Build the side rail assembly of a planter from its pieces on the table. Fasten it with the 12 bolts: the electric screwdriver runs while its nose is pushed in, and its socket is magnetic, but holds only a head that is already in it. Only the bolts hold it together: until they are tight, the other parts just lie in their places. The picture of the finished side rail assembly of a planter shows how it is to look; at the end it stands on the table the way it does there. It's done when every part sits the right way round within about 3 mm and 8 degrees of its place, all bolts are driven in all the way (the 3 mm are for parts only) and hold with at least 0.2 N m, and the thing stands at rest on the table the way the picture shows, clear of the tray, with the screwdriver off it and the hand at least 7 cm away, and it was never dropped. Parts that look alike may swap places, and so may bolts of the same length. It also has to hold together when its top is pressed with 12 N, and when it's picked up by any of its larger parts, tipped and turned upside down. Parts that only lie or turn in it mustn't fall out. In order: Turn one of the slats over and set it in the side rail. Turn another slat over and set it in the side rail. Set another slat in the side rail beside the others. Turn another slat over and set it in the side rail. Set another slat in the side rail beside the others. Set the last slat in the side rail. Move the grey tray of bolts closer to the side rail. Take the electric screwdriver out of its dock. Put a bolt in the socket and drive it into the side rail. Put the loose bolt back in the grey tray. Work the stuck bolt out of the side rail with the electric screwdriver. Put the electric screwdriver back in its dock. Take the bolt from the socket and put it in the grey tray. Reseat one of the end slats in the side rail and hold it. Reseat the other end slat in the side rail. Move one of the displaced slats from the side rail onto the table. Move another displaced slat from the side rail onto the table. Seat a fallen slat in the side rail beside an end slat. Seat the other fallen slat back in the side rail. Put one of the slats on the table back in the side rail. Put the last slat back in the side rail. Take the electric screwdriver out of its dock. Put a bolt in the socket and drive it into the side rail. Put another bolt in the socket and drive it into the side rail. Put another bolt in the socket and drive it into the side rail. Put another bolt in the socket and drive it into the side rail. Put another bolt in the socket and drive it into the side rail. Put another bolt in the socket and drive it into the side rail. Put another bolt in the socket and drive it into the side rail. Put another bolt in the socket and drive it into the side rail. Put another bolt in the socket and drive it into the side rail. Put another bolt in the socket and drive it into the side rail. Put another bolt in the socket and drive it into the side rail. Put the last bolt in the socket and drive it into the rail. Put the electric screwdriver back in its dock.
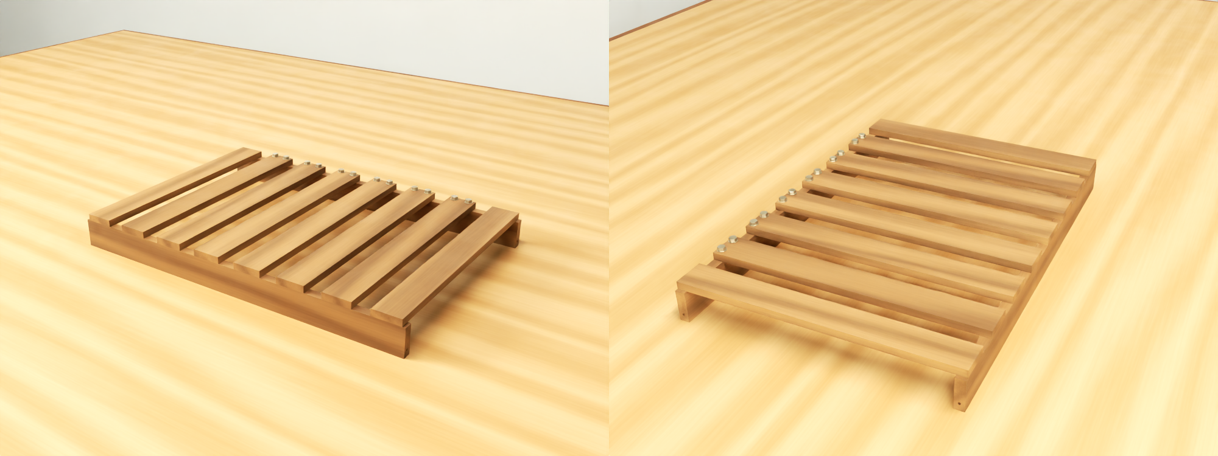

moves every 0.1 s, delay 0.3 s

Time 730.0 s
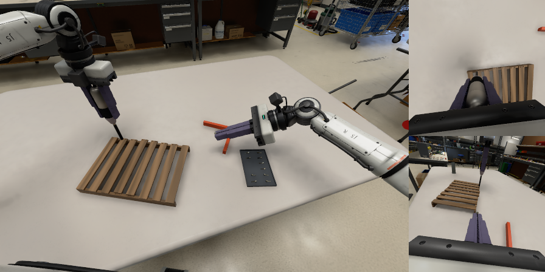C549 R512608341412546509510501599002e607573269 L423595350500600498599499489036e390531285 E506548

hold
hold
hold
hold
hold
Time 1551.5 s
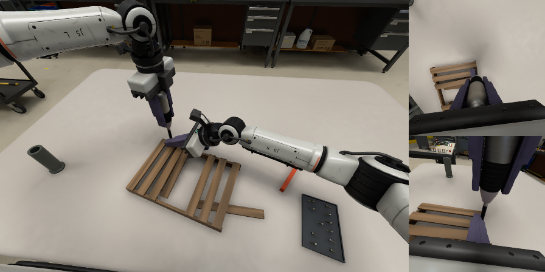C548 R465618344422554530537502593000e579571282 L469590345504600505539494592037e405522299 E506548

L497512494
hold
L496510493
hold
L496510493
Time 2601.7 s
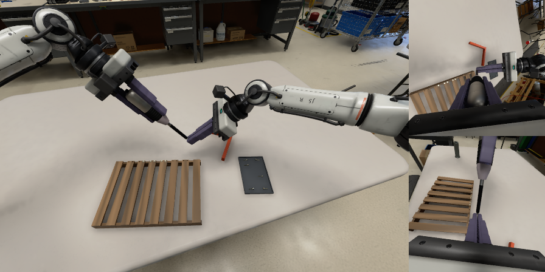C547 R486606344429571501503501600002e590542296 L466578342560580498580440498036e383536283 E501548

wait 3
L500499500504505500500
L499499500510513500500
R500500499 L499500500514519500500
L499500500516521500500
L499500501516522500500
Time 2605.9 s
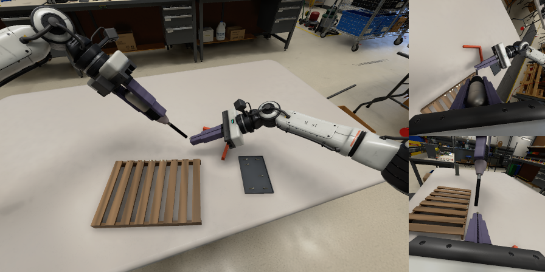C547 R487610346411546501502502600002e594561289 L466577342560580499576443470036e383536283 E501548

hold
L500499500500499500500
hold
hold
hold
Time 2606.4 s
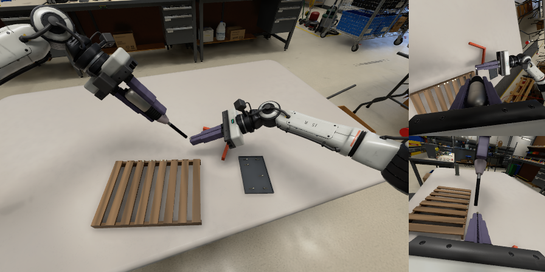C547 R487610346412547501502502600002e594561289 L466577342560580499580440498036e383535283 E501548

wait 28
R499499499
R499497497
R498495495
R496493495
R496493496
R496494498
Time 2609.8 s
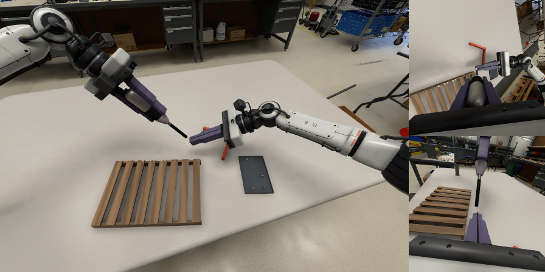C547 R487610345411547501502502600002e595561289 L466577342560580499580440498036e383535283 E501548

R497495499
R498496500
R499497500
R498498499500500499500
R498499499500500496500
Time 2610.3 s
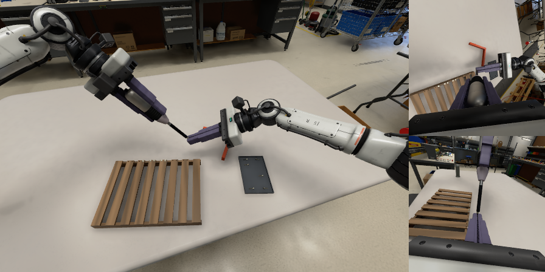C547 R485606344412547501502502600002e595559289 L466577342560580499580440498036e383535283 E501548

R499499499500500493500
R500499500500499491500
R500499500499499489500
R501499500499500487500 L501499500500500500500
R501498499500500487500
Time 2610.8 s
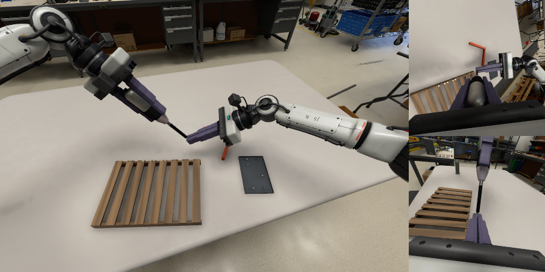C547 R485606344415553502503501600002e595555291 L466577342560580499580440498036e383535283 E501548

R502498500500500491500e491478507
hold
R500500500
R500501500500500500500
R500499500
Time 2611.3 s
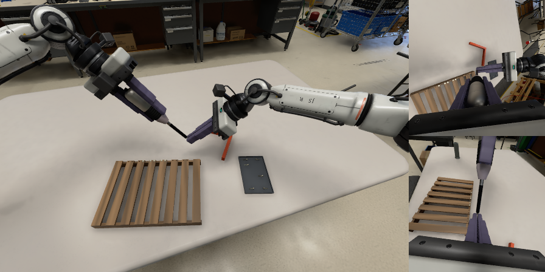C547 R486605344429570501502502600002e590542296 L466577342560580499580440498036e383535283 E501548

hold
hold
L500500500
hold
L500500500502503500500
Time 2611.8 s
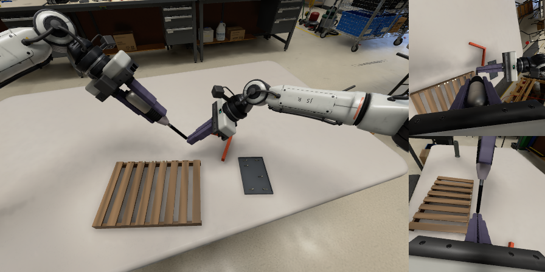C547 R486607344429571500502502600002e589542296 L466578342560580499580440498036e383536283 E501548

R500500500 L500500500508510500500
R501500500 L500500500513517500500
L499500500515521500500
L499500501516522500500
L499500501517523500500
L500500500518524500500
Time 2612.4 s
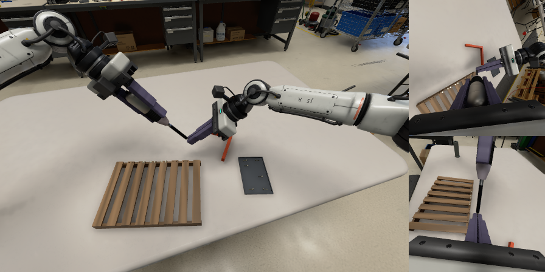C547 R486607344429571501502502600002e589542296 L466579342560580499577442475036e383537283 E501548

L499500500518525500500
R499499500 L499499501518525500500
L499500501518524500500
R500499500 L500500500516521500500
L500499500510514500500
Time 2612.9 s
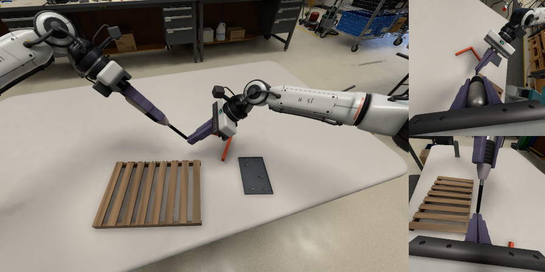C547 R486607344429571501502502600002e590542296 L465579342560580498557456431036e384539283 E501548

hold
L501500500497495500500
L501500499494491500500
hold
L500499500
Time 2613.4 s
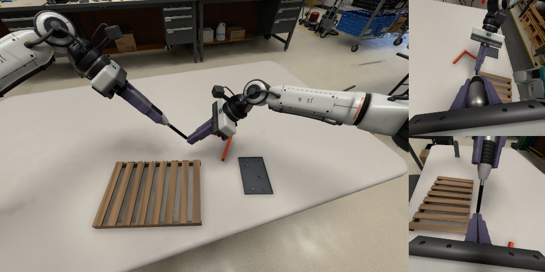C547 R486607344429571501502502600002e589542296 L465579343559580498533473409036e384540283 E501548

hold
R499499500
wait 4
R501500499
R502502500500500502500
R503506501500500506500
R504508503500500510500 L500499500499499500500
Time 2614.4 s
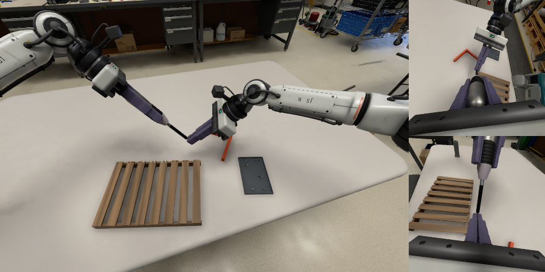C547 R486607344429571501503502600002e589542296 L465579343559580498539469413036e384540283 E501548

R503508504500500515500 L500499500498497500500
R502506504501500517500 L500498500495493500500
R502505502501501514500 L500498500491487501500
R501503501500501509500 L500498499487482501500
R501501501500500505500 L500498499483477500500
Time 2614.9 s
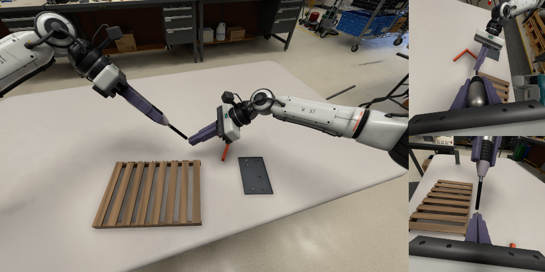C547 R487610345420560500502502600002e593552293 L465580343559580498540468414036e384540283 E501548

L500498499481474500500
L500499500481474500500e498493499
L501499499482474501500
L500498499483476501500
L500498499485479500500
